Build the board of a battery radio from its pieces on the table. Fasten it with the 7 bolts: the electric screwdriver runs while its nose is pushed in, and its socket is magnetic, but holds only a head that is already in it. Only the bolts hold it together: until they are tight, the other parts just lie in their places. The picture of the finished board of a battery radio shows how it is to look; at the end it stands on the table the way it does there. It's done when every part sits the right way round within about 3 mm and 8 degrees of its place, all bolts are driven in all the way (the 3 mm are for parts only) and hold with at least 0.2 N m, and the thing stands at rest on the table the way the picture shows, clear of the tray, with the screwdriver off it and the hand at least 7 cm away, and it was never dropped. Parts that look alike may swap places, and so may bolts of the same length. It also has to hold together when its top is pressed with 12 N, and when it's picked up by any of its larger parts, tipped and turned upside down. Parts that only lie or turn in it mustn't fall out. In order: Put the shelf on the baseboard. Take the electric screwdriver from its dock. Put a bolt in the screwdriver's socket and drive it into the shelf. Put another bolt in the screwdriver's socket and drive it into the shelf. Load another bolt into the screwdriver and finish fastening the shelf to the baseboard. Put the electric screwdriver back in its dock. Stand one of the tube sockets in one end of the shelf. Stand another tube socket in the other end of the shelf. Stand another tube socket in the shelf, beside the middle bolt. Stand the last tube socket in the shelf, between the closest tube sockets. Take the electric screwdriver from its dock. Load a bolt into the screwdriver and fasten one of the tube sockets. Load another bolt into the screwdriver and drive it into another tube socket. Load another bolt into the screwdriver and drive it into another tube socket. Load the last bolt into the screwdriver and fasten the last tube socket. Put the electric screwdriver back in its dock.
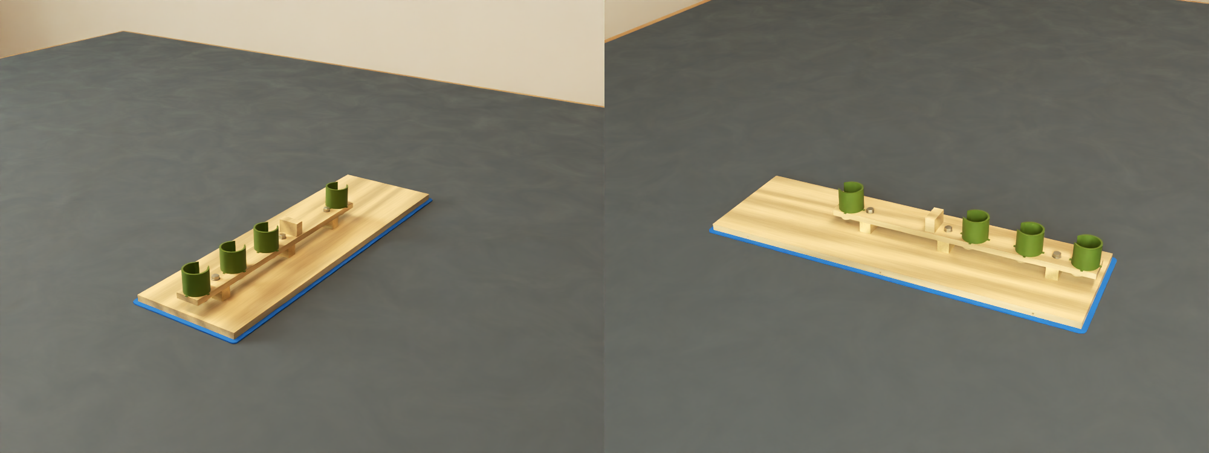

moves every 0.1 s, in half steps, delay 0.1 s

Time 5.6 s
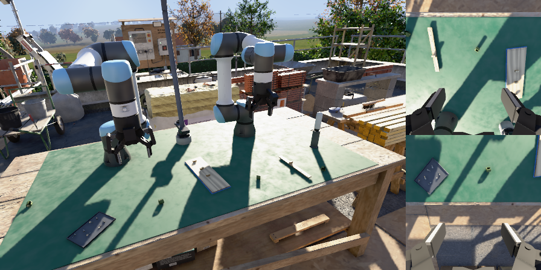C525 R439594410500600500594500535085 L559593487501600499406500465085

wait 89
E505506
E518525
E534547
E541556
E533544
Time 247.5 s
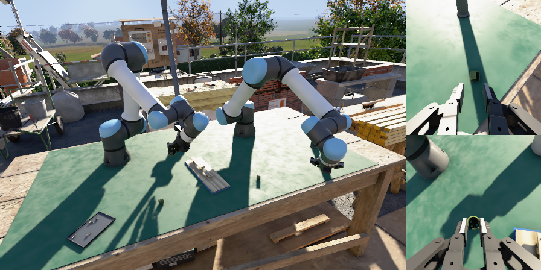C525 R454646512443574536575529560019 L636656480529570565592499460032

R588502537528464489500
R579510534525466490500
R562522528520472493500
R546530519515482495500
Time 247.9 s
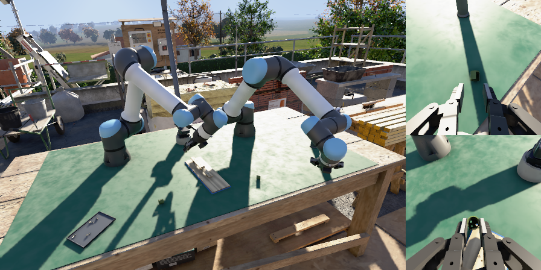C525 R472646520439571533556510582019 L636656480529570565592499460032

R528538511510490497500
R513536505
R504526501501498498500
R503514499
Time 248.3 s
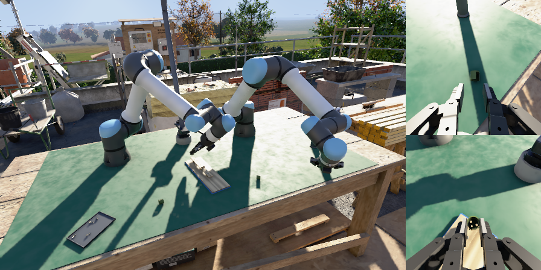C525 R479654524437570533548502588019 L636656480529570565592499460032

hold
hold
hold
hold
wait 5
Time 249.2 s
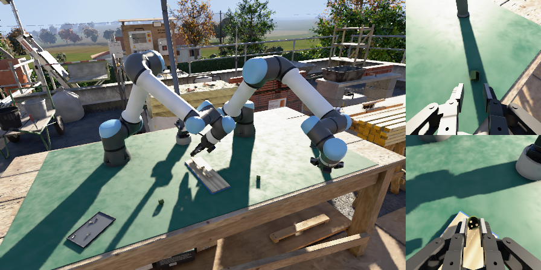C525 R479655523437571532547502588019 L636656480529570565592499460032

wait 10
R500502500
R501506498500496500500 L501504503
R501512496500494500500 L504508506
R501512498500494500500 L508516512
R500508500 L511520517498502499500
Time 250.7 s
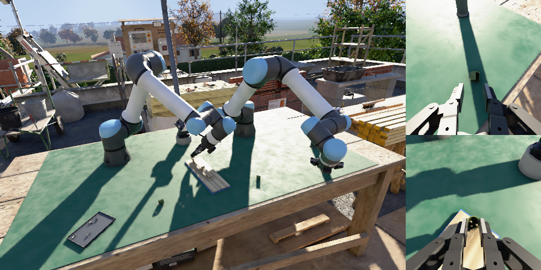C525 R479657523436571531545501589019 L637658481529570565592499460032

R500506500 L512522519
R500506500 L510520519
R500504500 L508516514
R500504500 L505510510
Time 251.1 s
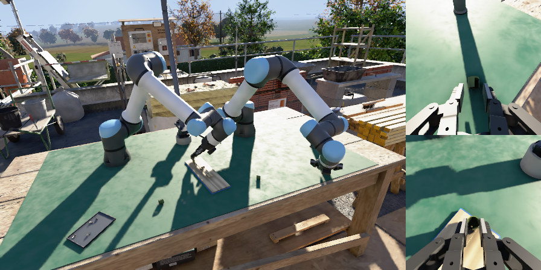C525 R479658523436571530544501590019 L639662485530571564591499459032

L504506506
L502506505
hold
hold
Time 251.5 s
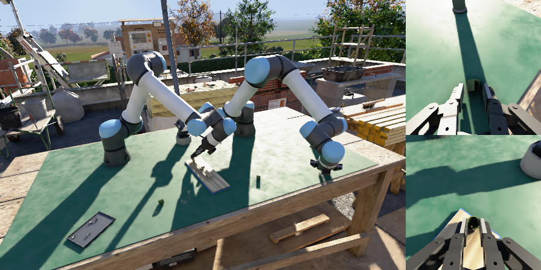C525 R479658523436570530544501590019 L640664486530571564591499459032

hold
L500500500500500500468
hold
hold
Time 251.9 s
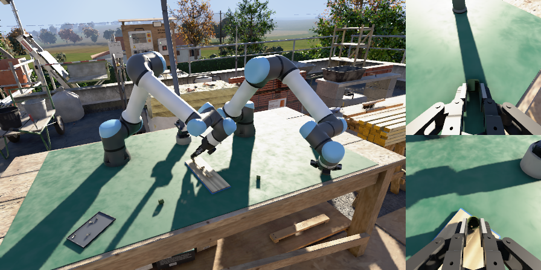C525 R479658523436570530544501590019 L640664486530571564591499459020

hold
L500498500
L500492500
L500482500
L500472500
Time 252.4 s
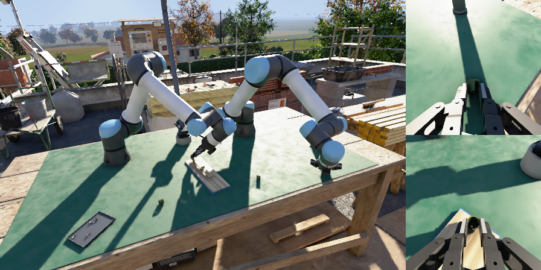C525 R479658523436570530544501590019 L640662486530571564591499459019

L500464500
L500460500
L500466500
L500478500
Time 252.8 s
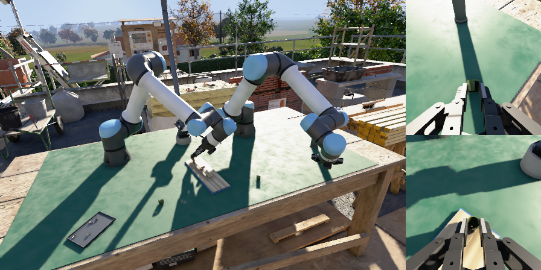C525 R479658523436570530544501590019 L640654486530571564591499459019

L500488500
hold
hold
L500500500
hold
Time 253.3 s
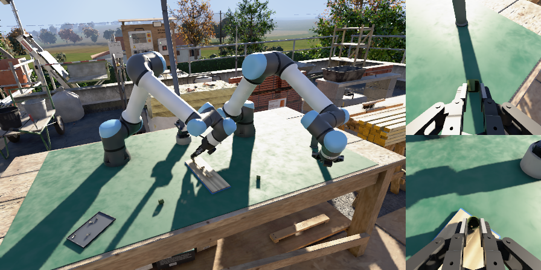C525 R479658523436570530544501590019 L640652486530571564591499459019

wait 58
R500504500501500498515
R500504500501500498507
hold
hold
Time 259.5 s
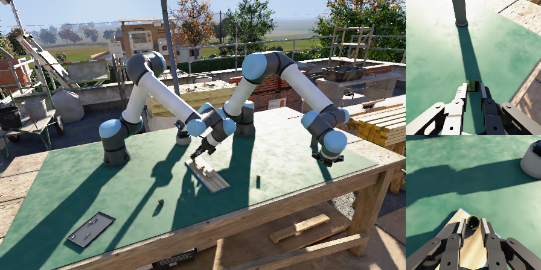C525 R479659523436571531544500590026 L640652486530571564591499459019

hold
hold
R503498499
R505494498
R510488495
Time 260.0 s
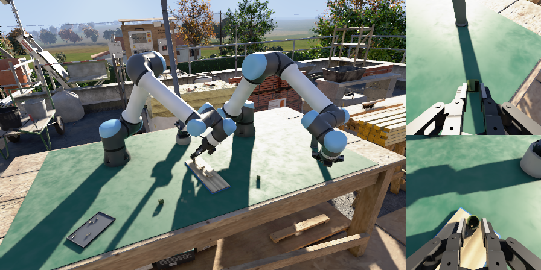C525 R480658523436571531544501590026 L640652486530571564591499459019

R518480492
R525472486499502502505
R529466481497502501500
R525466473491504501500
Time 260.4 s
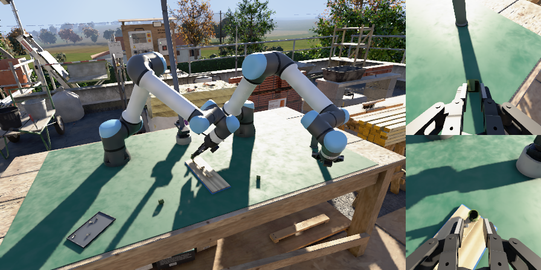C525 R485652520437571531545502589031 L640652486530571564591499459019

R515472467484510503500
R501480458474516505500
R487488448464522506500
R477494442455528507500
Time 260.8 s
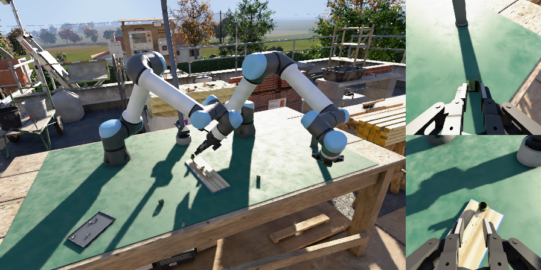C525 R486648512437574525552515584031 L640652486530571564591499459019

R470496438451532505500
R469496435449534504500
R468496432447536504500
R468498432446536501500
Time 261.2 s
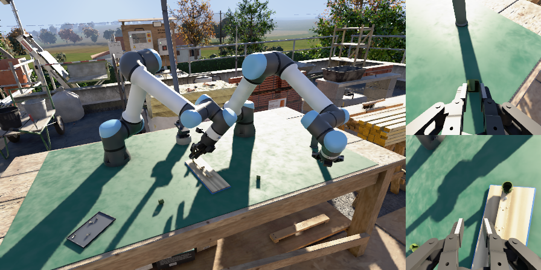C525 R480647499439578513569544557031 L640652486530571564591499459019

R467498434444536500500
R467496434445536499500
R468496432446538497500
R468496430446538495500
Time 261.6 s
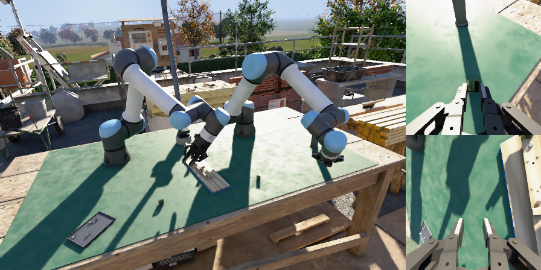C525 R472646482441581496580559509031 L640652486530571564591499459019

R468498430445540494500
R468498432445540494500
R468498432445540492500
R468498432446538490500
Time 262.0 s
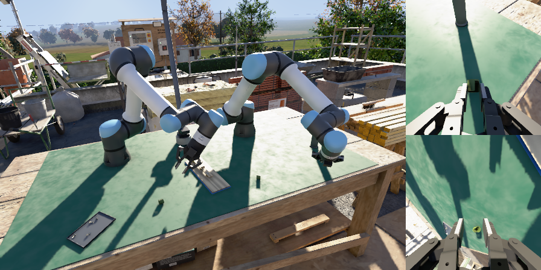C525 R466646469441579484579552467031 L640652486530571564591499459019

R468498432444538490500
R469498435445538488500
R469502439449536487500
R473508447456530488500
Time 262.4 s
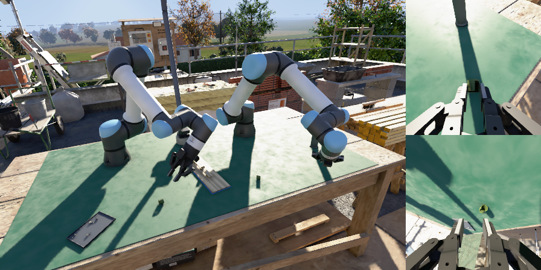C525 R459645455441575470567524430031 L640652486530571564591499459019

R479522458463524490500
R485534471474516495500
R491540484484508496500
R496536492493504497500
